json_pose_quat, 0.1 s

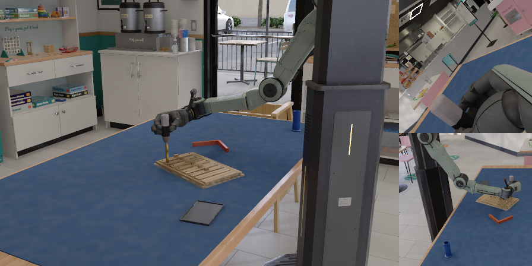R 141 611 163, -97 16 -19, 18 98 -9, 23, tips 17 35 148, 30 76 150, 8 78 150, -14 52 67. Base. Camera -1552 682 637, 95 -12 -28, -12 -99 -1
{"arm": {"position": [0.141, 0.611, 0.163], "rotation": [0.637, -0.099, -0.764, -0.021], "gripper": 0.023, "thumb": [0.017, 0.035, 0.148], "index": [0.030, 0.076, 0.150], "middle": [0.008, 0.078, 0.150], "ring": [-0.014, 0.052, 0.067]}, "base": [0.000, 0.000, 0.000]}

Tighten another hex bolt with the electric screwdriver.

{"arm": {"position": [0.140, 0.611, 0.157], "rotation": [0.636, -0.102, -0.765, -0.018], "gripper": 0.008, "thumb": [0.024, 0.075, 0.132], "index": [0.028, 0.056, 0.143], "middle": [0.007, 0.059, 0.141]}}
